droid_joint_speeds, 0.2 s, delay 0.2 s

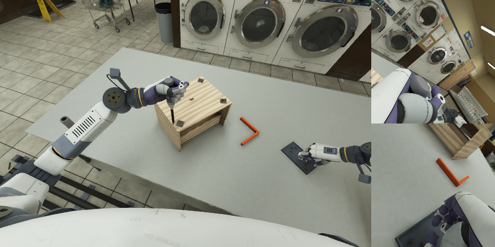R joints 12 55 -11 54 103 -76 -101, 438 -532 32, 4 6 -100, 44 90 7, 2, tips 18 35 106, 18 59 108, 6 43 74, -10 41 66, -22 39 60. L joints 25 41 -32 114 119 -36 26, 460 26 394, -37 -93 1, -93 37 -7, 0, tips 35 -65 102, 20 -39 67, 5 -37 67, -9 -32 63, -22 -31 61. Torso joints 771. Base. Camera 123 6 713, 58 5 -81, 9 -100 0

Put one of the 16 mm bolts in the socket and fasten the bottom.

[0.00, 0.00, 0.00, 0.00, 0.00, 0.00, 0.00, 0.98, 0.000, 0.000, 0.000, 0.000, 0.000, 0.000, 0.000, 0.000, 0.000, 0.000, 0.000, 0.000, 0.000, 0.000, 0.000, -0.03, -0.01, 0.02, -0.02, 0.02, -0.02, -0.04, 1.00, 0.000, 0.000, 0.000, 0.005, 0.005, 0.000, 0.000, 0.000, 0.000, 0.000, 0.000, 0.000, 0.000, 0.000, 0.000, 0.000, 0.000, 0.000, 0.00]
